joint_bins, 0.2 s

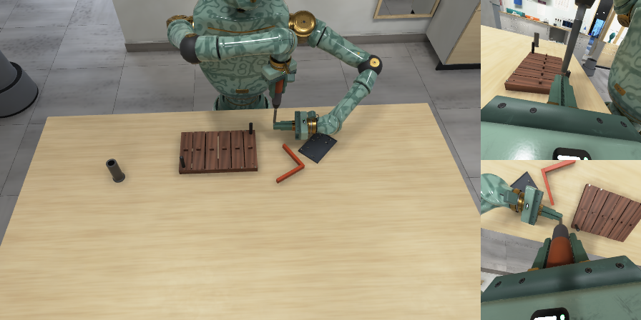R joints 128 -10 -83 72 -112 123 12, 439 119 294, 0 0 -100, 50 -87 0, 34. L joints 71 63 -85 106 -28 58 -126, 441 128 112, -8 -99 -9, -100 8 0, 2. Torso joints 206. Base. Camera 1361 -21 1190, -58 0 -82, 2 100 -1

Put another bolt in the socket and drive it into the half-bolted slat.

128 128 128 128 128 128 128 0 130 130 129 131 128 127 131 12 128 128 128 128
